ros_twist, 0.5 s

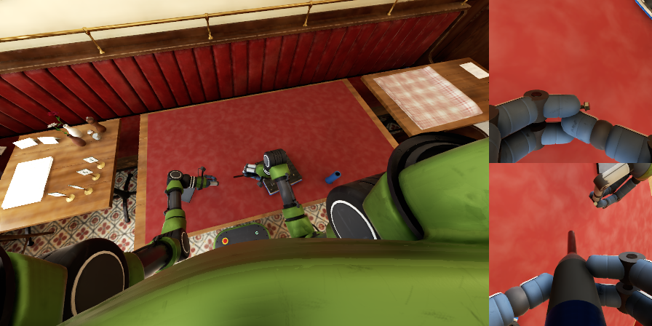R 406 -106 946, 31 63 -72, 41 59 70, 20, tips 0 -18 128, 12 19 130, -12 18 130. L 464 76 827, 27 -59 -76, -64 -70 31, 0, tips 0 2 127, 12 -2 129, -12 -3 130. Base. Camera 93 -14 1737, 43 -10 -90, -23 -97 0

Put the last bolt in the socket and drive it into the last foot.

right_twist: {linear: {x: 0.015, y: 0.078, z: -0.009}, angular: {x: 0.11, y: -0.06, z: 0.04}}
right_gripper: {position: 0.005}
right_thumb: {thumb_x: 0.000, thumb_y: -0.002, thumb_z: 0.000}
right_index: {index_x: 0.000, index_y: 0.002, index_z: 0.002}
right_middle: {middle_x: 0.000, middle_y: 0.000, middle_z: 0.000}
left_twist: {linear: {x: 0.000, y: -0.001, z: 0.000}, angular: {x: 0.00, y: 0.00, z: 0.00}}
left_gripper: {position: 0.000}
left_thumb: {thumb_x: 0.000, thumb_y: 0.000, thumb_z: 0.000}
left_index: {index_x: 0.000, index_y: 0.000, index_z: 0.000}
left_middle: {middle_x: 0.000, middle_y: 0.000, middle_z: 0.000}
cmd_vel: {linear: {x: 0.000, y: 0.000}, angular: {z: 0.000}}
